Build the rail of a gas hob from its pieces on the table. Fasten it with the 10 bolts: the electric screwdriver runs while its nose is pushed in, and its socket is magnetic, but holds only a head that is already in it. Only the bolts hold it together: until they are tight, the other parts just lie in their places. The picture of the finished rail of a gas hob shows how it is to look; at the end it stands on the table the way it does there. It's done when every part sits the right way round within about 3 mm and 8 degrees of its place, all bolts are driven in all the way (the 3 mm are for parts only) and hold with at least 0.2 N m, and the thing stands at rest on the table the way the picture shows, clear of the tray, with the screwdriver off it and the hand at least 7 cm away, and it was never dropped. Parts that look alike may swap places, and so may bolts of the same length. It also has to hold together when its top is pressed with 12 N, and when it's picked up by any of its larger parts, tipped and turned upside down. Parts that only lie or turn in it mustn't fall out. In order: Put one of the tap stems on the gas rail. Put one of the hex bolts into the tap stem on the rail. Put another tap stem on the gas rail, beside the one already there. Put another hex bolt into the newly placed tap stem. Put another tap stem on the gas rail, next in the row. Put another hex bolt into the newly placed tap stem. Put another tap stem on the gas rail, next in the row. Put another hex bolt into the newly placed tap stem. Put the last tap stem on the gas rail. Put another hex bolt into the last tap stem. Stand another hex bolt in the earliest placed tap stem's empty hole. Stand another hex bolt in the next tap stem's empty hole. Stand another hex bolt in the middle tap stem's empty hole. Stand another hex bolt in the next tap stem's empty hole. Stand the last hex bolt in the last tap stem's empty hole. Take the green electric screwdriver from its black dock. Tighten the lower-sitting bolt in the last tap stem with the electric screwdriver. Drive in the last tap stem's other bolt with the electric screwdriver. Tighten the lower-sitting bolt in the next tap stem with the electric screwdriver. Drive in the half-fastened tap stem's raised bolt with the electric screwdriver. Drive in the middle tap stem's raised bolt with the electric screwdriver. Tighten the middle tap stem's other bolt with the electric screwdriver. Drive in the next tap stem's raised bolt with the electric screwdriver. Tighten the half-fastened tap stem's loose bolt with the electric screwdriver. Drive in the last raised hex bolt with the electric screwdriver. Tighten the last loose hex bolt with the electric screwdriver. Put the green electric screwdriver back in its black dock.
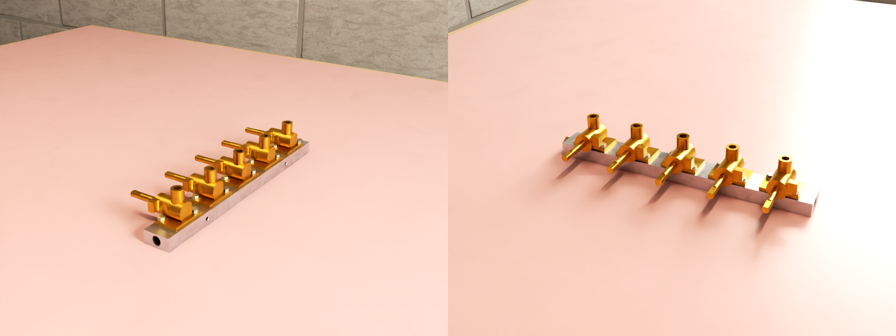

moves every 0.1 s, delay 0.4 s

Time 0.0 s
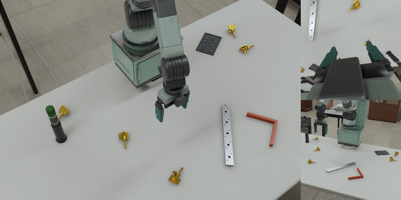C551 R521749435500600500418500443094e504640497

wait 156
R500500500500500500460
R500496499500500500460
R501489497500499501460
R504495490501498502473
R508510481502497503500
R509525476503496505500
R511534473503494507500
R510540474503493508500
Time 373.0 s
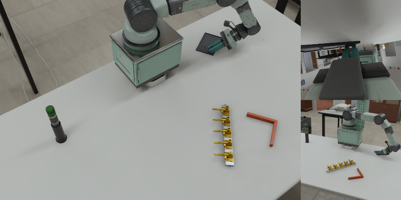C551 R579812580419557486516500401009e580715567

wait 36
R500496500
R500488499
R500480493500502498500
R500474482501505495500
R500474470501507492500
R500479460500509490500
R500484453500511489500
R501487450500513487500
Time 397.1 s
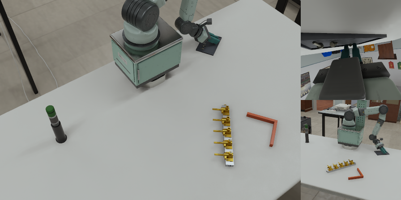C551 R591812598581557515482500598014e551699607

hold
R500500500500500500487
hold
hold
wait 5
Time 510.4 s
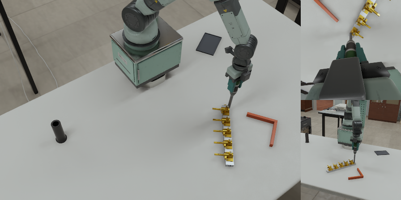C551 R589775485501600500418501443032e543652506

hold
hold
R499505500
hold
hold
R499504501
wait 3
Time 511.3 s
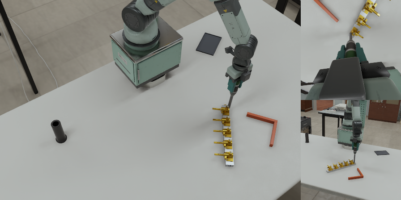C551 R589775485501600500418501443032e543652506

hold
R499505500
hold
hold
R499504501
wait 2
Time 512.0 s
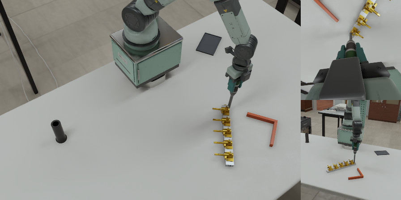C551 R589775485501600500418501443032e543652506

hold
hold
R499505500
hold
hold
R499504501
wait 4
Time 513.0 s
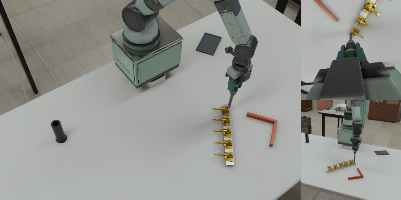C551 R589775485501600500418501443032e543652506

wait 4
Re509502510
hold
R499505501
hold
hold
R499504501
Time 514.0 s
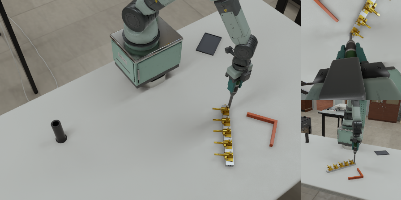C551 R589775485501600500418501443032e544652507

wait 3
R499505500
hold
hold
R499504501
hold
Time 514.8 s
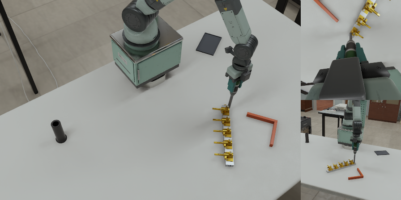C551 R589775485501600500418501443032e545652509

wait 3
R499505500
hold
hold
R499504501
hold
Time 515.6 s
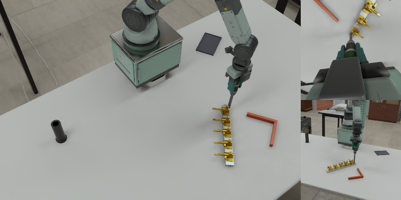C551 R589775485501600500418501443032e545652509

hold
hold
R499505500
hold
hold
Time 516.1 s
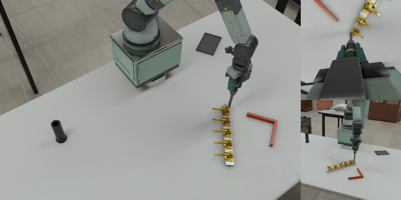C551 R589775485501600500418501443032e545652509

R499504501
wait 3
R499505500
hold
hold
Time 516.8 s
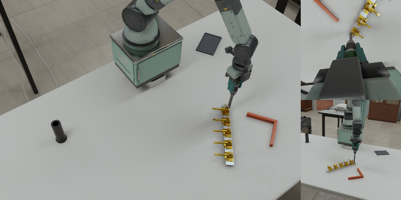C551 R589775485501600500418501443032e545652509

R499504501
hold
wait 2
R499505500
hold
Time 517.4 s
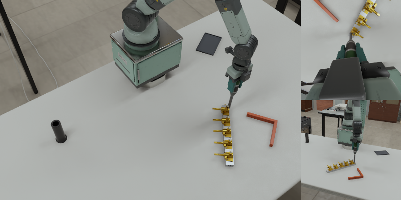C551 R589775485501600500418501443032e545652509

hold
R499504501
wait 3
R499505500
hold
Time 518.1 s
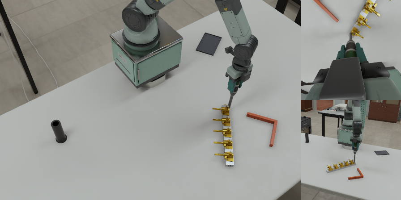C551 R589775485501600500418501443032e545652509

hold
hold
hold
hold
Re505503503
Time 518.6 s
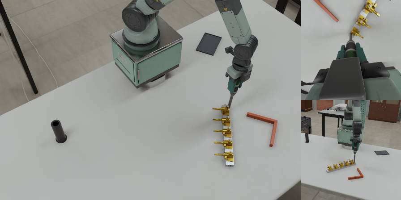C551 R589775485501600500418501443032e545652508

hold
R499505501
hold
R499503501
R499490500
R500473500
R501470500
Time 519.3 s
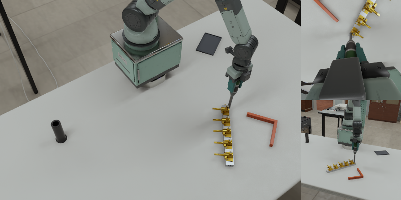C551 R589775485501600500418501443032e545652509

R501477500
R500487500
R500493499
R501497498
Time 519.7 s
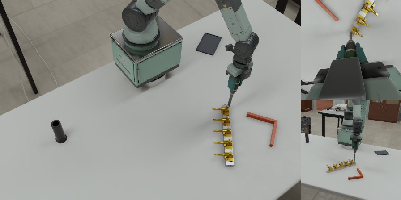C551 R589770485500600500418500443032e543649511

R501500498
R500501499
hold
hold
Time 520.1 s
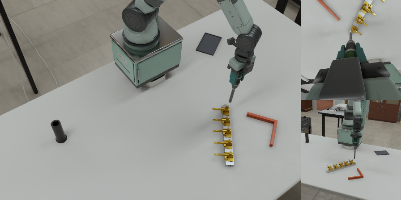C551 R589764485500600500418500443032e540647513

hold
hold
hold
hold
hold
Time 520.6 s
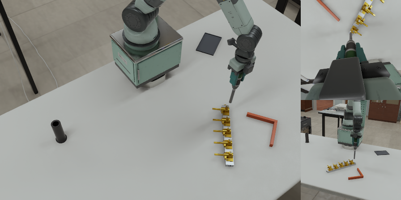C551 R589764485500600500418500443032e540647513

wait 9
R500500500
R500507501
R499514503
R499515503
R499512501
R500509500
R500508500
R500507500
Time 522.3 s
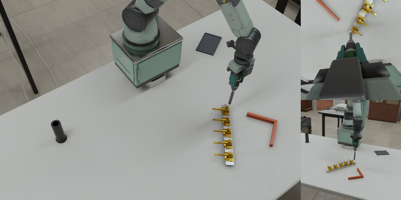C551 R589768486500600500418500443032e541648512

R500505499
R500503499
R500503500
hold
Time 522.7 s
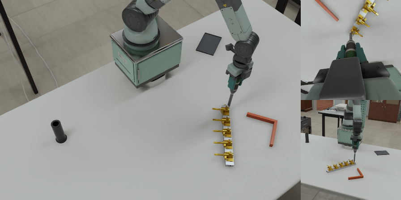C551 R589773486500600500418500443032e544650511

hold
R500500500
hold
hold
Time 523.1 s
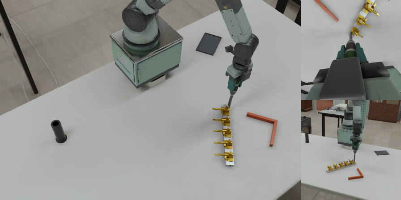C551 R589774485500600500418500443032e545651510

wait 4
R500501500
R500503500
hold
R499503500
R499504500
hold
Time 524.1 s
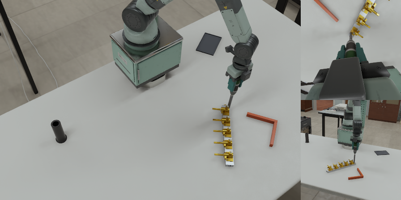C551 R589774485500600500418500443032e545651510

hold
R499504501
hold
hold
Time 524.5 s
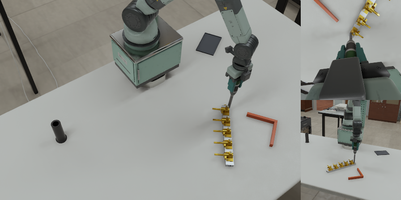C551 R589775485501600500418501443032e545652510

R499504500
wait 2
R499504501
hold
R499505500
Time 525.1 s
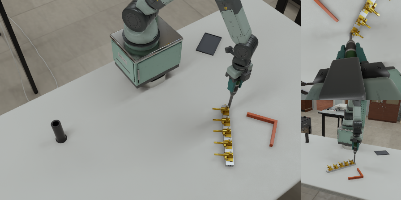C551 R589775485501600500418501443032e545652510

hold
hold
R499504501
hold
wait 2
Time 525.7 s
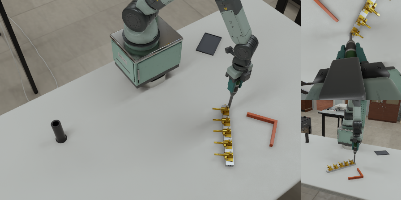C551 R589775485501600500418501443032e545652509

R499505500
hold
hold
R499504501
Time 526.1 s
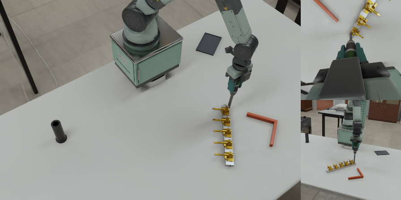C551 R589775485501600500418500443032e545652510

hold
hold
R499505500
hold
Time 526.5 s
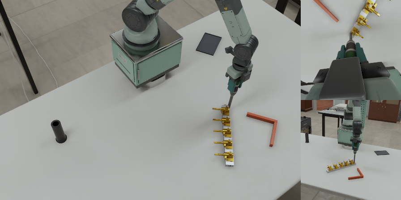C551 R589775485501600500418501443032e545652509

hold
R499504501
hold
hold
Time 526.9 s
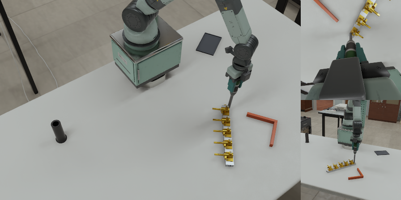C551 R589775485500600500418500443032e546652510

R499505500
hold
hold
R499504501
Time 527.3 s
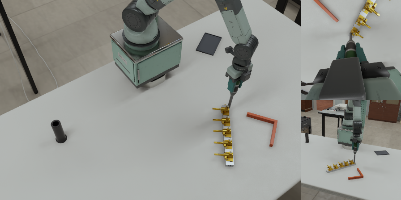C551 R589775485500600500418500443032e546652510

hold
hold
hold
R499505500
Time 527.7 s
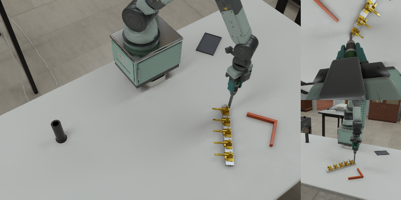C551 R589775485500600500418501443032e545652509

hold
hold
R499504501
hold
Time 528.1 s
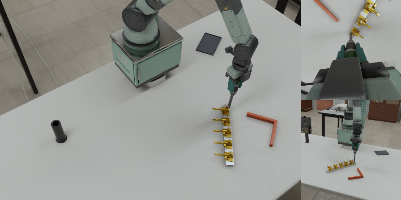C551 R589775485501600500418500443032e546652510

hold
R499505500
hold
hold
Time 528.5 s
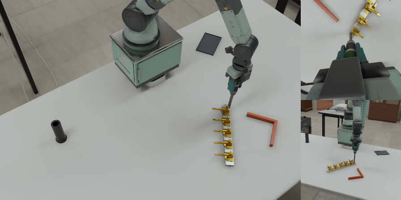C551 R589775485501600500418500443032e545652510

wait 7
R499504501
hold
hold
R499505500
hold
hold
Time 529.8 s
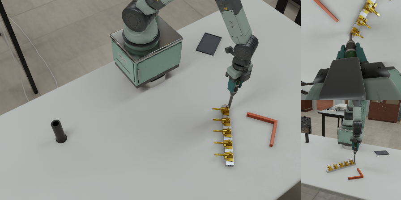C551 R589775485501600500418500443032e546652510

R499504501
hold
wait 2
R499505500
hold
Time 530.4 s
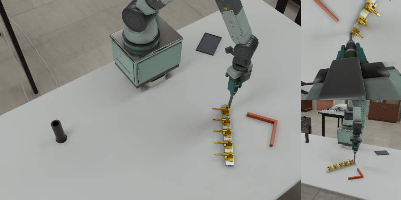C551 R589775485501600500418500443032e546652510

hold
R499504501
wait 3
R499505500
hold
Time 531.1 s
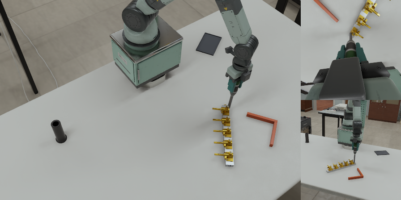C551 R589775485501600500418500443032e546652510

hold
R499504501
hold
hold
R499505500
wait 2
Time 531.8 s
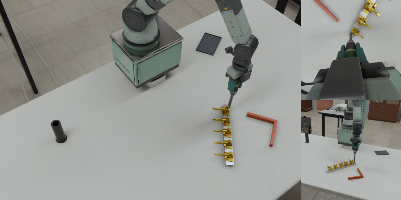C551 R589775485501600500418500443032e546652510

R499504501
hold
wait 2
R499505500
hold
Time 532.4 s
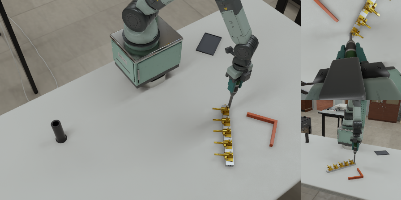C551 R589775485501600500418500443032e546652510

hold
R499504501
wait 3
R499505500
hold
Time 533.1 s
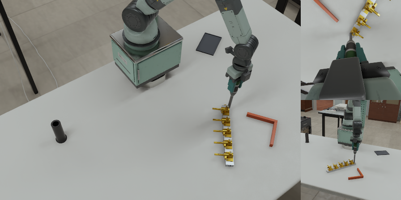C551 R589775485501600500418500443032e546652510

hold
R499504501
hold
hold
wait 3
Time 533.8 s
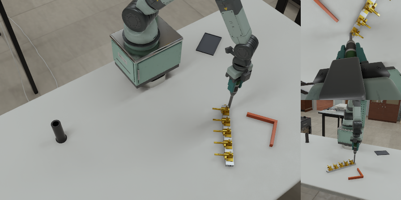C551 R589775485501600500418500443032e546652510

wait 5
R499492500
R500475500
R500470500
R501477500
R500486499
R501492499
R501496498
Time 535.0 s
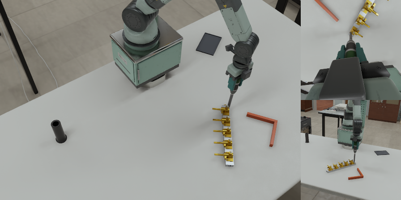C551 R589771485500600500418500443032e543650511

R500500498
hold
hold
hold
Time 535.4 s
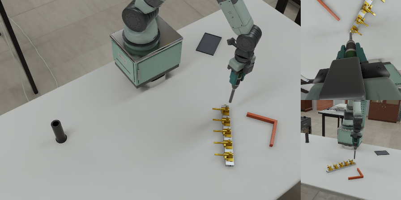C551 R589764485500600500418500443032e540647513

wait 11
R500501500
R499508501
R498514503
R499515503
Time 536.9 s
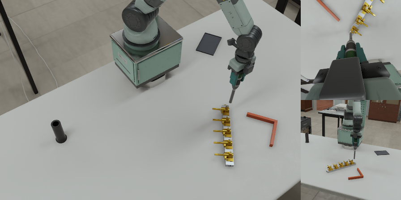C551 R589764485500600500418500443032e540647512

R500511501
R500509500
R500508500
R500507500
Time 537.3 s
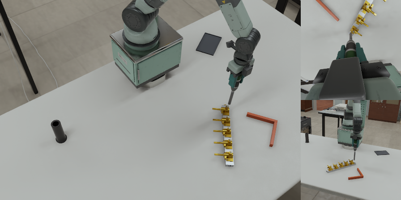C551 R589769485500600500418500443032e541648512

R501505500
R500503500
R500502500
hold
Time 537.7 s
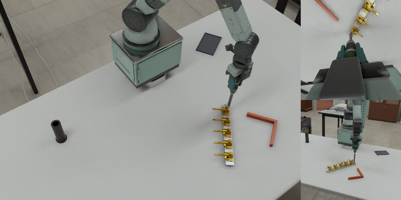C551 R589773486500600500418500443032e544650511

R500500500
hold
hold
hold
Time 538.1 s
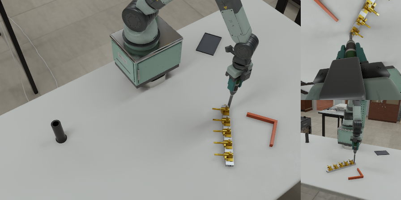C551 R589774485500600500418500443032e545651510

hold
hold
R500501500
R500502500
R499503500
R499504500
hold
R499504500
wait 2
R499504501
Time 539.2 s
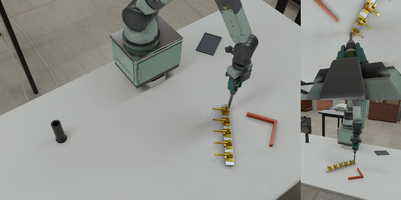C551 R589775485501600500418501443032e545652510

hold
hold
R499504500
hold
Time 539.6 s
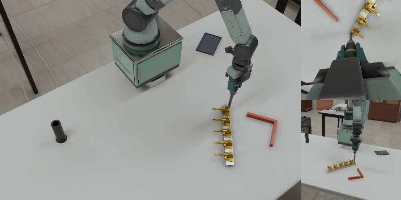C551 R589775485501600500418501443032e545652509

hold
R499504501
R499505501
hold
R499504500
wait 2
